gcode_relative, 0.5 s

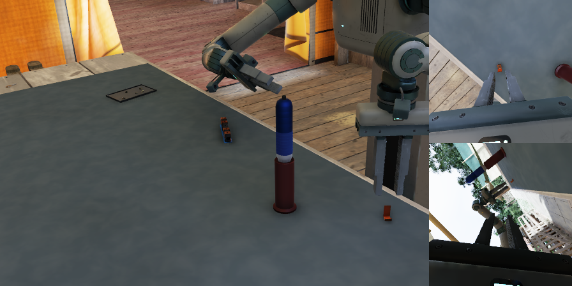R 525 104 149, 0 100 -2, -68 -1 -74, 29. L 573 541 68, -1 -1 -100, 82 -58 0, 26. Base. Camera 1254 1118 573, -43 -80 -42, -86 50 -6

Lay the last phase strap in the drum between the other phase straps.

T1 G91 G1 X-0.8 Y1.6 Z0.3 A0.4 B0.9 C0.1 S29.5
T2 G91 G1 X-0.2 Y1.7 Z-2.7 A0.1 B-0.5 C-0.2 S26.5
